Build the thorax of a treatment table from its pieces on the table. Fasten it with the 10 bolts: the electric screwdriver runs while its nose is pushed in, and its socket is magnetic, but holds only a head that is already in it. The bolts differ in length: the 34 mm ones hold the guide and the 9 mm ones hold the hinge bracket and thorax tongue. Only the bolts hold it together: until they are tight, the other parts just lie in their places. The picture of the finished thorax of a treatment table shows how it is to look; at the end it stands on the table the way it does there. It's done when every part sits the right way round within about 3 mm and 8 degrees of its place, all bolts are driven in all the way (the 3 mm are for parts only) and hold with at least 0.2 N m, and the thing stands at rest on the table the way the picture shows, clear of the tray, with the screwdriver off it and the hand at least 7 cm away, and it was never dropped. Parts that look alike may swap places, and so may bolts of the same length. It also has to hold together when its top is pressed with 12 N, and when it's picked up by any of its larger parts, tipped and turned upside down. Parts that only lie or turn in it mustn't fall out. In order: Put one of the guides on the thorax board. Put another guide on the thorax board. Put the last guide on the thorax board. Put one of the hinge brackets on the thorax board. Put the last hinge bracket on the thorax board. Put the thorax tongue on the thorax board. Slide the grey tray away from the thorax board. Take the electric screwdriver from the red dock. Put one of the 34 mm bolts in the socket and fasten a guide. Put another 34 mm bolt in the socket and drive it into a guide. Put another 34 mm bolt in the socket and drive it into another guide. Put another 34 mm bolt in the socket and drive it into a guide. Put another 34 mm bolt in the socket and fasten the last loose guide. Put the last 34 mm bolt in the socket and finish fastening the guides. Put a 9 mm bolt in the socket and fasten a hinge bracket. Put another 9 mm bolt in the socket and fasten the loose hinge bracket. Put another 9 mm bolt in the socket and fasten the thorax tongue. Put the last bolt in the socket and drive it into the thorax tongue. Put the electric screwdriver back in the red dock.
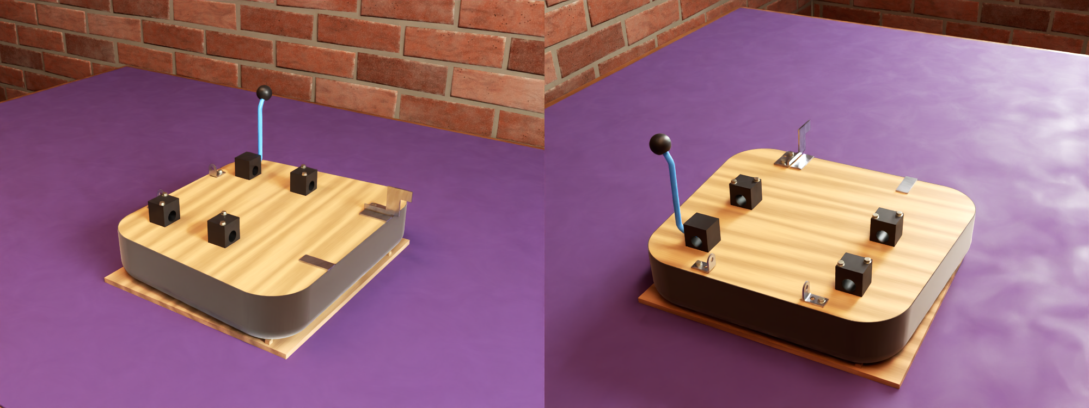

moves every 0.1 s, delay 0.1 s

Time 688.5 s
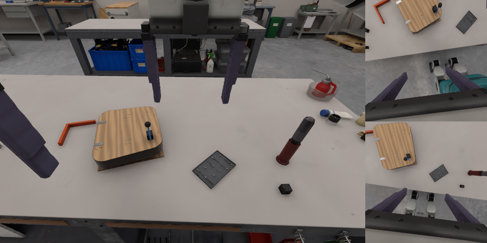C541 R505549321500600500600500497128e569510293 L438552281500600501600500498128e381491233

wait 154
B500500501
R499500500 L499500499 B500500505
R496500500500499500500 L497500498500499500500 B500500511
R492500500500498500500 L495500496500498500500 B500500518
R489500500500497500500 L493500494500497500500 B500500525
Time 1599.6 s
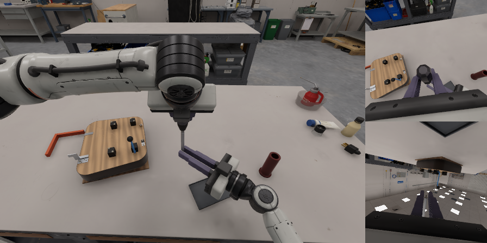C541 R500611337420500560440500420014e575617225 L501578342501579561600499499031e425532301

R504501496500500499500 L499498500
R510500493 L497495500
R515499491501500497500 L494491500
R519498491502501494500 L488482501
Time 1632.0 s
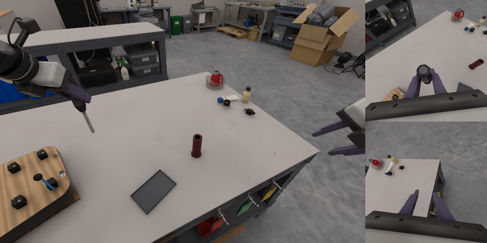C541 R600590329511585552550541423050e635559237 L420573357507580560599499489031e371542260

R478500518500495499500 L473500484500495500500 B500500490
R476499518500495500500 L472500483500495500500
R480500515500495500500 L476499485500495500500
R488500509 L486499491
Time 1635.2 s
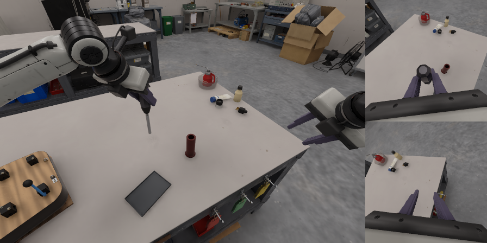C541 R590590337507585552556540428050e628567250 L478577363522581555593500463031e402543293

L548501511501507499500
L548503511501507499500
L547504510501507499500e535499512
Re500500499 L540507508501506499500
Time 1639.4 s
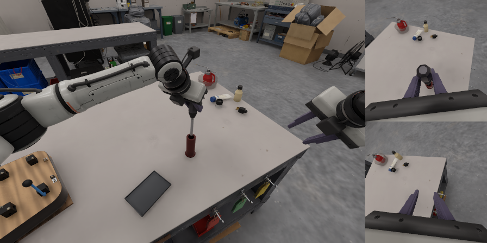C541 R590590337507585553556540428050e628567251 L513593371532580551585500448031e425550301

L501524499
L501528500
L499530500
L497529500
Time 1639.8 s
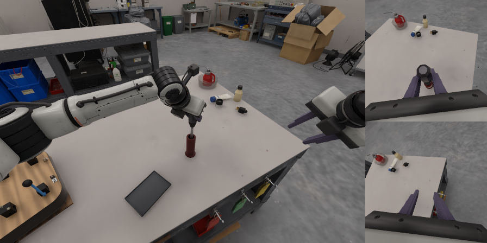C541 R590591337507585553556540428050e628567250 L513605371532580551585500448031e425556300

L497526500
L498522499
L499516499e499505498
L500512499
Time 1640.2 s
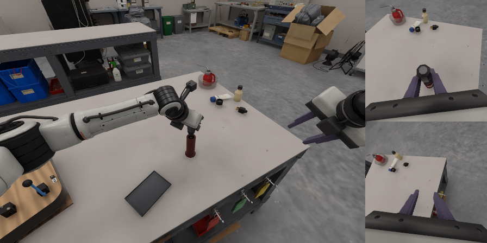C541 R590591337507585553556540428050e628567250 L512616370532580551585500448031e425561299

L500508500
L501506499
L501503499
L501502499
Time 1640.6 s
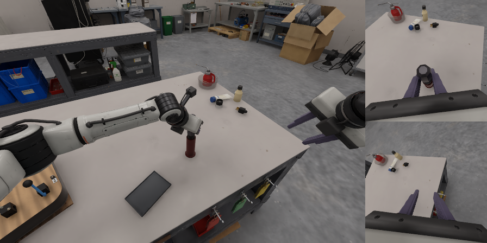C541 R590591337507585553556540428050e628567250 L512619370532579552585500448031e425563298

hold
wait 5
L500500499500500500529
hold
hold
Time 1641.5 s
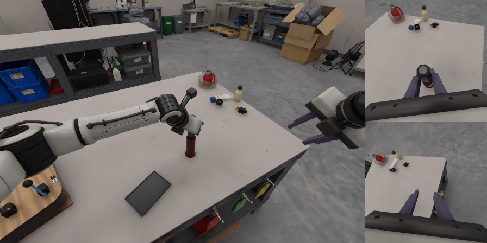C541 R590591337507585553556540428050e628567250 L512620371532579552585500448031e425563298

hold
hold
hold
hold
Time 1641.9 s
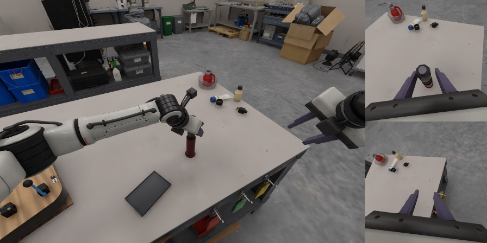C541 R590591337507585553556540428050e628567250 L512620370532579552585500448060e425563298

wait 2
L499498498
L498494495
L496488491
L494484488
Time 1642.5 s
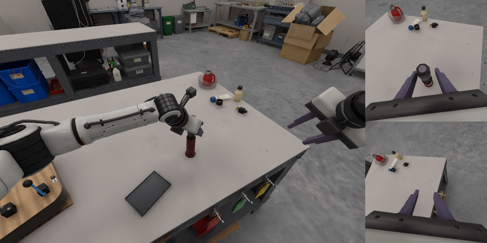C541 R590591337507585553556540428050e628567250 L511617368532579552585500448060e423562298

L492480486
L490478485
L490477485
L491478486e487488499
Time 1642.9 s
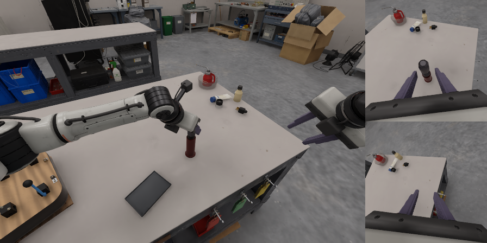C541 R590591337507585553556540428050e628567250 L507607361532579552585500448060e417559297

L492479488
L494483490
L496488493
L499494496
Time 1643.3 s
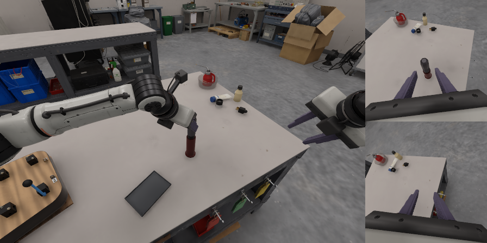C541 R590590337507585553556540428050e628567251 L505599357532579552585500448060e413555297

hold
hold
hold
hold
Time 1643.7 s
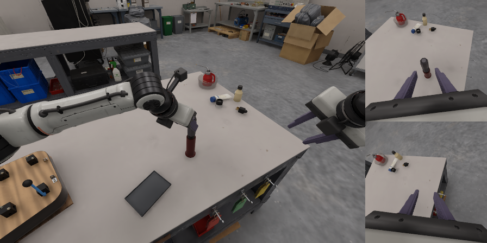C541 R590591337507585553556540428050e628567251 L505599357532579552585500448060e413554297

hold
hold
hold
hold
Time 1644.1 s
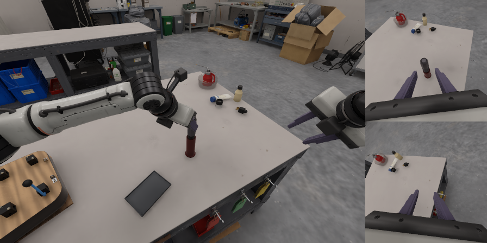C541 R590591337507585553556540428050e628567251 L505599357532579552585500448060e413554297

done
